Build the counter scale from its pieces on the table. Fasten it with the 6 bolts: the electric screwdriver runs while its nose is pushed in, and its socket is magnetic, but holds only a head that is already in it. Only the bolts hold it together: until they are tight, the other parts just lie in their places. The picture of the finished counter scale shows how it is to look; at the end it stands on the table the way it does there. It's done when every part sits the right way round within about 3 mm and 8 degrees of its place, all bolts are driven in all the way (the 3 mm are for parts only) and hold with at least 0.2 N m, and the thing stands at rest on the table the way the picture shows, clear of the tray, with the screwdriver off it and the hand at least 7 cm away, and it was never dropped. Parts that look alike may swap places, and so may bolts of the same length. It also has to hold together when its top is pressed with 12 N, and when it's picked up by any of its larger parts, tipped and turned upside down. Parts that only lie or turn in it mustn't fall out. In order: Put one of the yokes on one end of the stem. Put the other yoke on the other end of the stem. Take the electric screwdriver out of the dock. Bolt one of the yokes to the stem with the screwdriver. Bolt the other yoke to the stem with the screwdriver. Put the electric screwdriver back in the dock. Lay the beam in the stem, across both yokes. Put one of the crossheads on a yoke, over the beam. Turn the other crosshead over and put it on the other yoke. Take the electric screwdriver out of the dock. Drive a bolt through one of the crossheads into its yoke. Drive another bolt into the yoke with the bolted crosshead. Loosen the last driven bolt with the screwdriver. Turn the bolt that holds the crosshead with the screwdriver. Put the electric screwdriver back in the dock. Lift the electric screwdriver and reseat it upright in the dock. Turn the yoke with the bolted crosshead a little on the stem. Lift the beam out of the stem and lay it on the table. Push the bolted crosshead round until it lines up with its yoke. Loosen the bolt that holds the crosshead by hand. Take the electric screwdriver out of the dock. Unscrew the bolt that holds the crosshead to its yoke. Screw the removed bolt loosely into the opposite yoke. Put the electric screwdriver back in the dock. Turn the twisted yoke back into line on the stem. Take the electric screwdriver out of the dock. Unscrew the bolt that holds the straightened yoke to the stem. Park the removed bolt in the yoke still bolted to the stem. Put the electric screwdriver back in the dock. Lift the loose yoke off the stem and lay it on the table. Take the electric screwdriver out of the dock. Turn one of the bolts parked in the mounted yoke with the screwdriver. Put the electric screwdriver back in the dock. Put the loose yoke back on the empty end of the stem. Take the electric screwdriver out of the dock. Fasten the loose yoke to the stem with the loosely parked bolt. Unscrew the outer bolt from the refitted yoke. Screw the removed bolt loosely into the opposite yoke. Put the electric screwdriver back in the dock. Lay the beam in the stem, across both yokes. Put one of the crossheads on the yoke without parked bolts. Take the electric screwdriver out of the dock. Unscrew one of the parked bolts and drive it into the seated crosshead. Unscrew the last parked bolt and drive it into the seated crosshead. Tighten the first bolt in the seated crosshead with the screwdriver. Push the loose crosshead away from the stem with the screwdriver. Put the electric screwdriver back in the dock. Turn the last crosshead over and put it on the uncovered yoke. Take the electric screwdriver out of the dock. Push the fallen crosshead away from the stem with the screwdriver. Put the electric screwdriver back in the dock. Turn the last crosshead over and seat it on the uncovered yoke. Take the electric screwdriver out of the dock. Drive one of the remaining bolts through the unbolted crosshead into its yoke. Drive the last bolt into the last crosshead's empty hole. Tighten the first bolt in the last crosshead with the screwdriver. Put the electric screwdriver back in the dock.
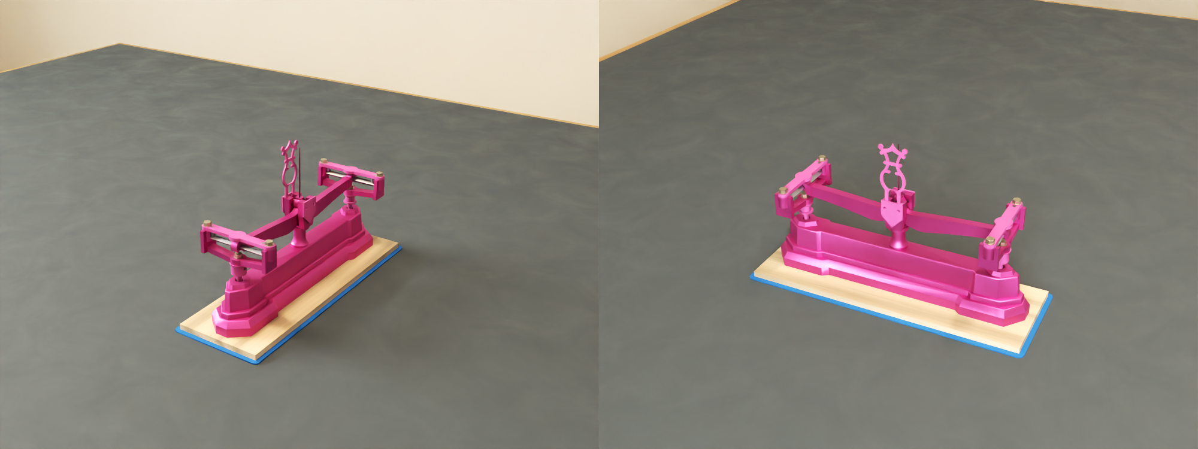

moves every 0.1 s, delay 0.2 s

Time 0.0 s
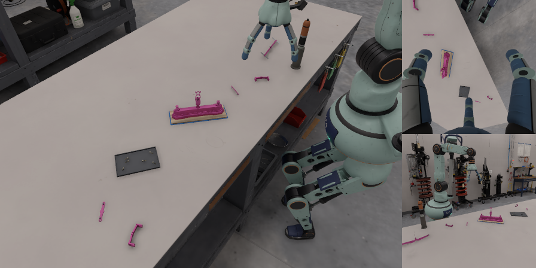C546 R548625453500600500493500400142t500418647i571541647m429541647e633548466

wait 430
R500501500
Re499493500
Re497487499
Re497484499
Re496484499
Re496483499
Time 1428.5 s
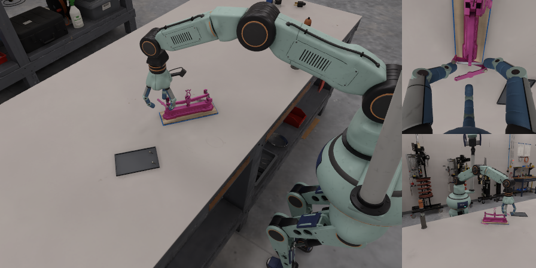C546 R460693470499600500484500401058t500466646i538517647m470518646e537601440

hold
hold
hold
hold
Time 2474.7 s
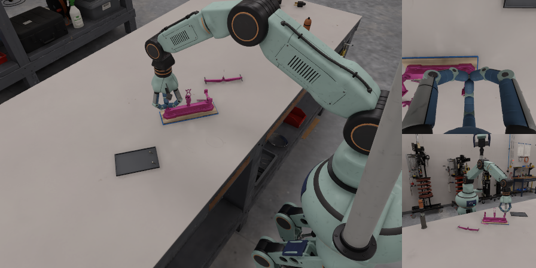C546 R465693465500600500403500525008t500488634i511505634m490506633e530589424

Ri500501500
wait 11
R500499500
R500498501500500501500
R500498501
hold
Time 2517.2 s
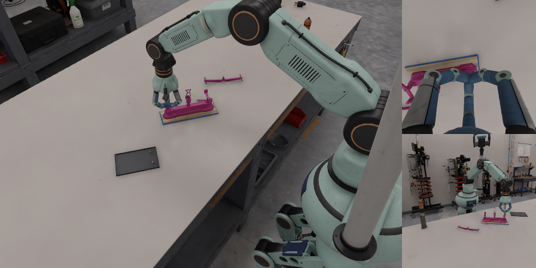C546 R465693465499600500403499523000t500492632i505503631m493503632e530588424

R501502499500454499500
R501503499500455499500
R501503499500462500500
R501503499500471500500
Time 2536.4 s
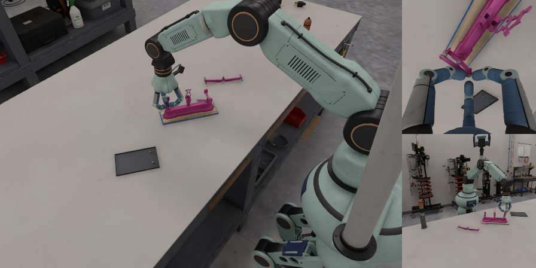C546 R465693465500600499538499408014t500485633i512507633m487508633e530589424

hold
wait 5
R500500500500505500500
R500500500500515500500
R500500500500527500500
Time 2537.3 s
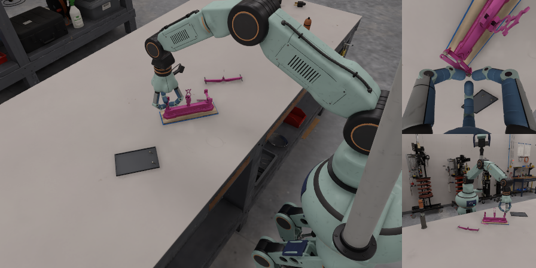C546 R465692465500600499537499407014t500485633i512507633m487508633e530588424

R501500500500538500500
R501500500500545500500
R500499500500547500500
R500499500500547500500
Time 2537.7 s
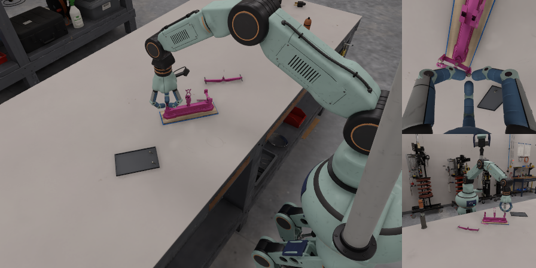C546 R465692465500600499491499400014t500485633i512507633m487508633e530588424

R501500500500547500500
R501501500499547500500
R500500500499547500500
R499500500500546500500
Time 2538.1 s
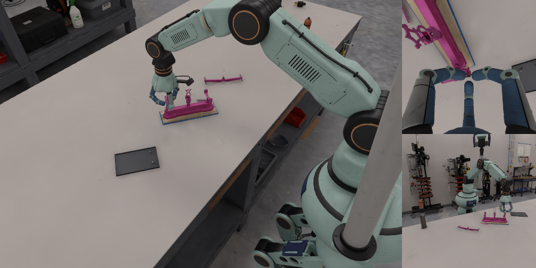C546 R466692465500600500434500425014t500485633i512507633m487508633e531588424

R500500500500547500500
R501500500500547500500
R500500500500547500500
R499500500500547500500
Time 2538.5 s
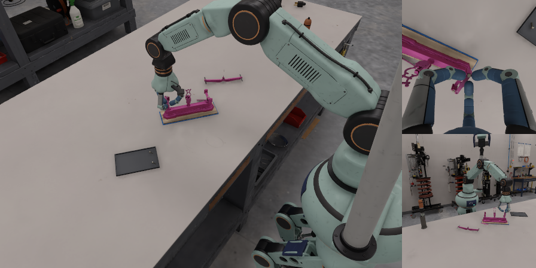C546 R466692465500600500400500496014t500485633i512507633m487508633e531588424

R500500501500547500500
R500500501500547500500
R500500500500547501500
R500500499500547501500
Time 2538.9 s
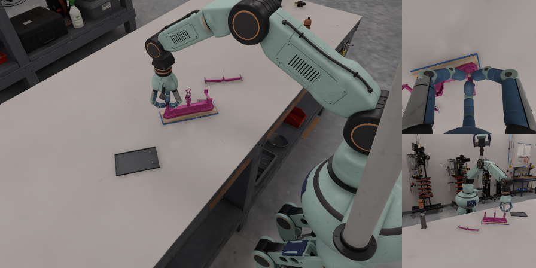C546 R466692465500600500417500556014t500485633i512507633m487508633e530588424

R500500500499547500500
R500500500499547500500
R500500500500547500500
R500500500500547500500
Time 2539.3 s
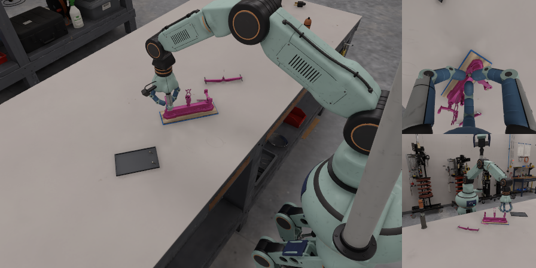C546 R465692465500600500484500599014t500485633i512507633m487508633e530588424

R500500500500547500500
R500500500500547500500
R500500500500547500500
R500500500500547500500
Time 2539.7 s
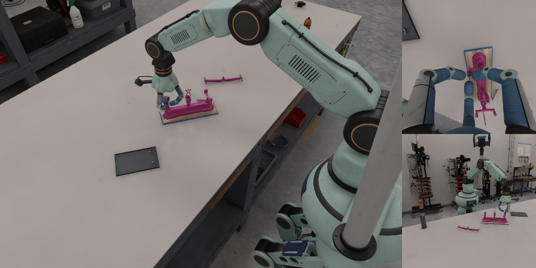C546 R465692465500600500553500585014t500485633i512507633m487508633e530588424

R500500500500547500500
R500500500500542500500
R500500500500532500500
R500500500500520500500
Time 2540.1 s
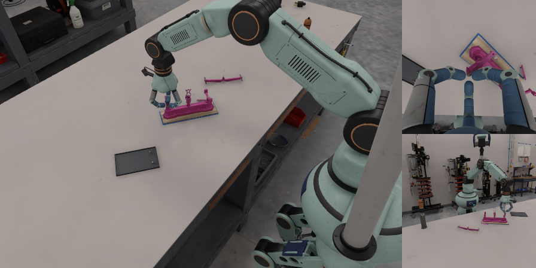C546 R465692465500600500595500530014t500485633i512507633m487508633e530588424

R500500500500509500500
hold
hold
hold
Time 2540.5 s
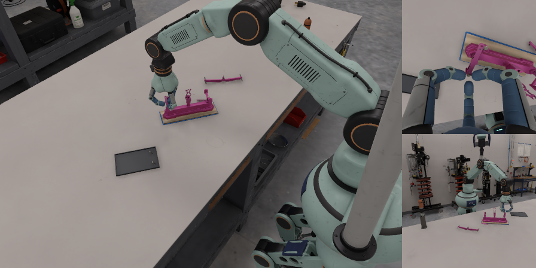C546 R465692465500600500600500504014t500485633i512507633m487508633e530588424

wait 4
R500501500
hold
R501502500
R501502500
R500502500
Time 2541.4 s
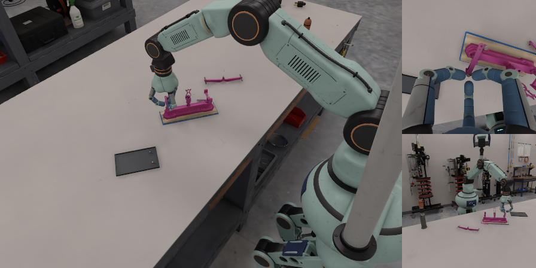C546 R465692465500600500600500505014t500485633i512507633m487508633e530588424

hold
hold
hold
hold
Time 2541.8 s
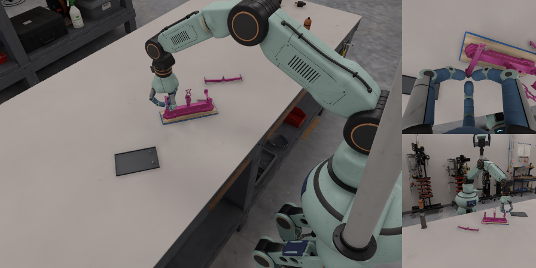C546 R466693465500600500600500505014t500485633i512507633m487508633e530589424

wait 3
Rt500502499i498499499m502499499
Rt500504498i496498497m505497497
Rt500506496i493496495m507496495
Rt500505497i494496496m507496496
Rt500502499i497498499m503499499
Rt500502500i497499499m503499499
Rt500502500i497499499m503499499
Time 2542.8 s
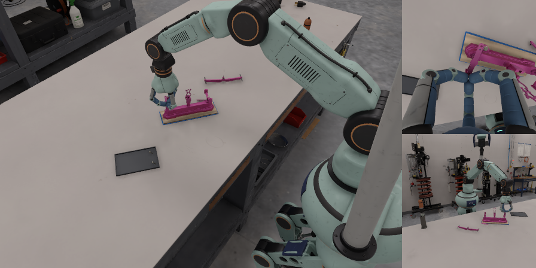C546 R466693465500600500600500505000t500491630i506504629m493504630e530588424

Rt500503499i496498498m504498498
Rt500501500i498499500m502499499
R500501500t500503499i496498499m504498498
Ri496498498
hold
Rt500503498i495498497m505498497
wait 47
R499501500
hold
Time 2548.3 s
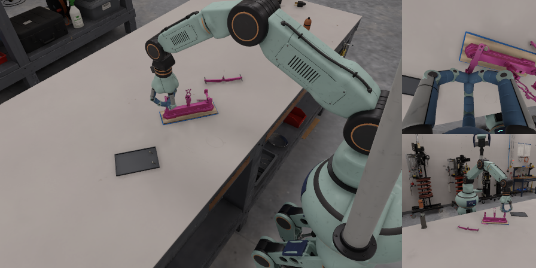C546 R466693465500600500600500505000t500492631i506503630m493503630e530589424

R500502500
hold
Rt500503499
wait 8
R500502500500495500500
R500502500500486500500
